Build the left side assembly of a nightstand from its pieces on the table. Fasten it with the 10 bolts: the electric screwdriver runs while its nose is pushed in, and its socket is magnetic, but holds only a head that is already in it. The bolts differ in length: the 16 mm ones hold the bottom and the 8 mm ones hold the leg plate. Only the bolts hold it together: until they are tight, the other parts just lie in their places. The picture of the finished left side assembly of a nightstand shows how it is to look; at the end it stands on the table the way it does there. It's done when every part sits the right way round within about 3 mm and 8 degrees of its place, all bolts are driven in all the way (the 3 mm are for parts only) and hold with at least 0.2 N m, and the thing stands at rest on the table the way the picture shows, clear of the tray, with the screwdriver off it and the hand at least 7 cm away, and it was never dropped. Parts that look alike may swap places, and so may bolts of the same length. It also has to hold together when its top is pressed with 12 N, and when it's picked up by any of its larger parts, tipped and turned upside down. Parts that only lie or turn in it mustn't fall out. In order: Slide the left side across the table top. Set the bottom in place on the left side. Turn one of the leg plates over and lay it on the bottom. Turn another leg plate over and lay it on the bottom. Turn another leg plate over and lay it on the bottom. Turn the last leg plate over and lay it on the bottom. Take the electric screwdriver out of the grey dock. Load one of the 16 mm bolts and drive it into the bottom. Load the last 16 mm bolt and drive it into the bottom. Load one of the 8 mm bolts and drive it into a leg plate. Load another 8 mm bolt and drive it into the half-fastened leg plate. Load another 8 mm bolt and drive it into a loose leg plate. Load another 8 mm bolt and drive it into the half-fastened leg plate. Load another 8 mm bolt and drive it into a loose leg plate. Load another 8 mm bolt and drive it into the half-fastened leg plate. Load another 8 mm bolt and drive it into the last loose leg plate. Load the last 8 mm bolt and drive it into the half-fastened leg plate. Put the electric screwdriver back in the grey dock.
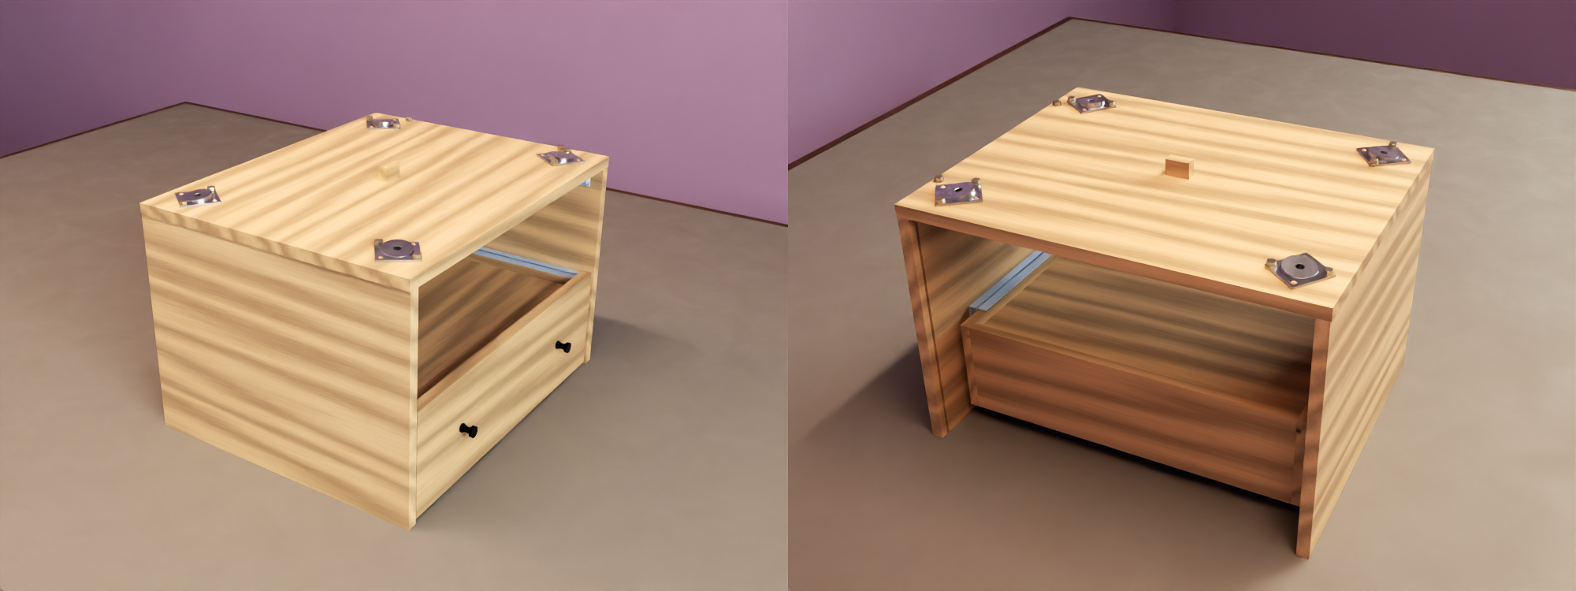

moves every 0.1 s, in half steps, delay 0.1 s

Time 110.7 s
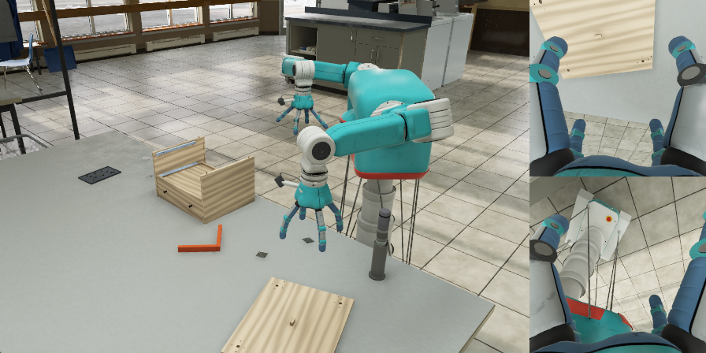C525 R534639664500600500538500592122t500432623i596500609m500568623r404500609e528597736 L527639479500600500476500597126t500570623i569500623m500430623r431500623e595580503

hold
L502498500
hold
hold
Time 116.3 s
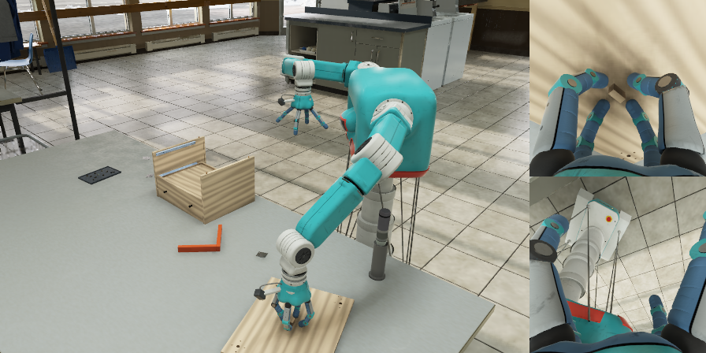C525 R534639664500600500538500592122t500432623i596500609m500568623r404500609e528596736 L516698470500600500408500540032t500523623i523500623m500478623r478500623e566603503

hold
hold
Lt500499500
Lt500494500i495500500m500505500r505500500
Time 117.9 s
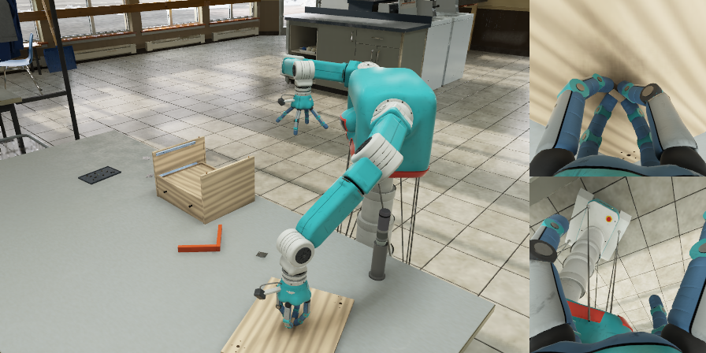C525 R534639664500600500538500592122t500432623i596500609m500568623r404500609e528596736 L516698470500600500408500540004t500509624i515500623m500491624r486500623e566603503

Lt500483489i478500487m500520486r522500487
hold
L502494500t500484490
hold
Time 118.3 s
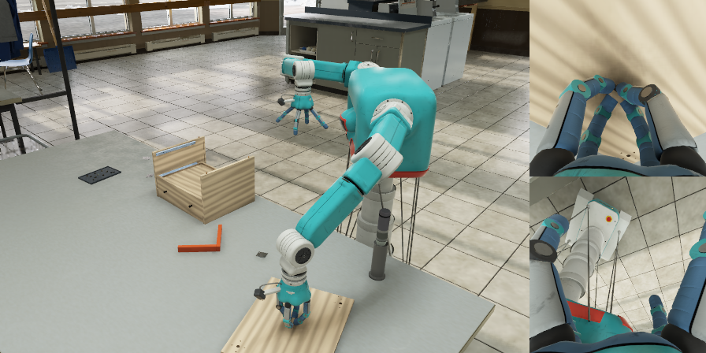C525 R534639664500600500538500592122t500432623i596500609m500568623r404500609e528596736 L516698470500600500408500540002t500507623i513500623m500491623r488500623e566603503

L500490498i482500489
L500484498
L500476500
L500468502
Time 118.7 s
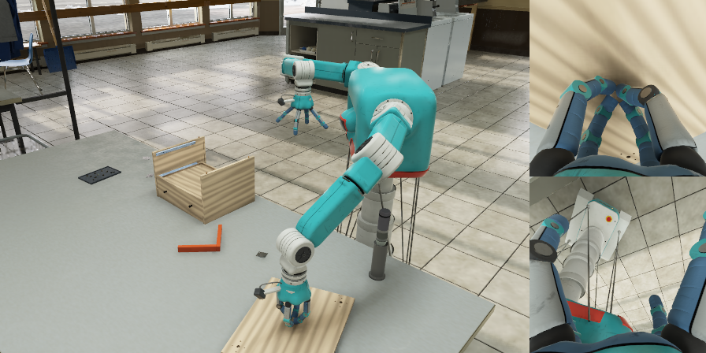C525 R534639664500600500538500592122t500432623i596500609m500568623r404500609e528596736 L516697470500600500408500540000t500505623i512500622m500493622r489500622e567603503

L500468502
L500474500
L502482500
Li481501488
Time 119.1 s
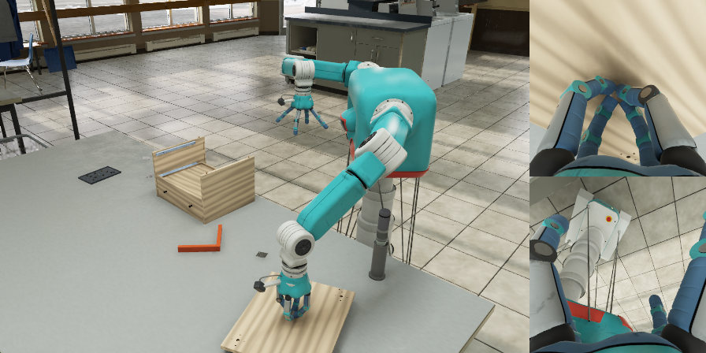C525 R534639664500600500538500592122t500432623i596500609m500568623r404500609e528596736 L516692470500600500408500540000t500505623i512500622m500493622r489500622e568600502

Li481501488r519501488
L500494500i481501488r519501488
Li481501488r519501488
Li481501488r519501488
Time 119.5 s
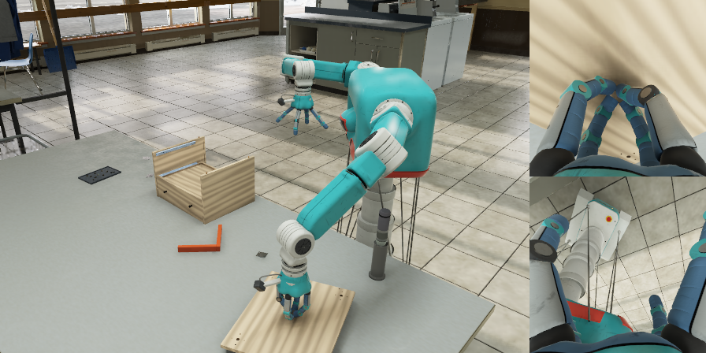C525 R534639664500600500538500592122t500432623i596500609m500568623r404500609e528596736 L516692470500600500408500540000t500505623i512500622m500493622r489500622e568599502

Li481501488r519501488
Li481501488r519501488
Li481501488r519501488
Li481501488r519501488
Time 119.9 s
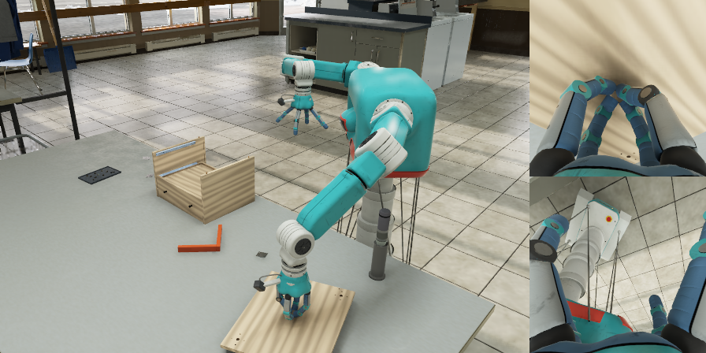C525 R534639664500600500538500592122t500432623i596500609m500568623r404500609e528596736 L516692470500600500408500540000t500505623i512500622m500493622r489500622e568599502

Li481501488r519501488
Li481501488r519501488
Li481501488r519501488
Li481501488r519501489
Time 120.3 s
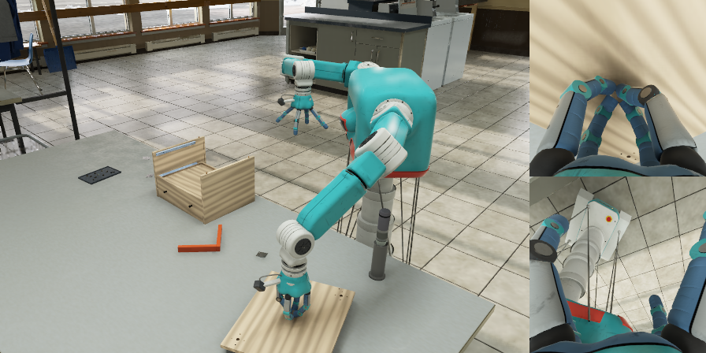C525 R534639664500600500538500592122t500432623i596500609m500568623r404500609e528596736 L516692470500600500408500540000t500505623i512500622m500493622r489500622e568599502

Li481501488r519501489
Li481501488r519501489
Li481501488r519501488
Li481501488r519501488
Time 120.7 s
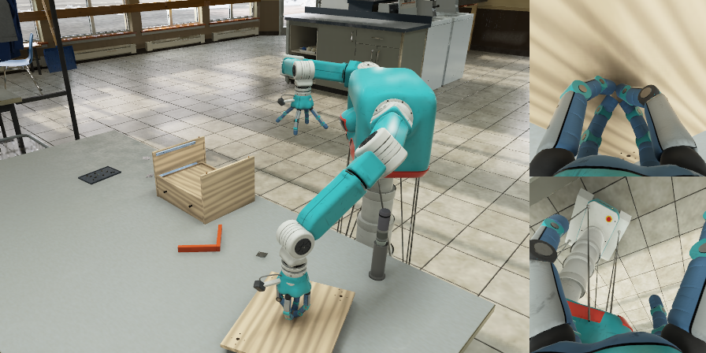C525 R534639664500600500538500592122t500432623i596500609m500568623r404500609e528596736 L516692470500600500408500540000t500505623i512500622m500493622r489500623e568599502

Li481501488r519501488
Li481501488r519501488
Li481501488r519501488
Li481501488r519501488
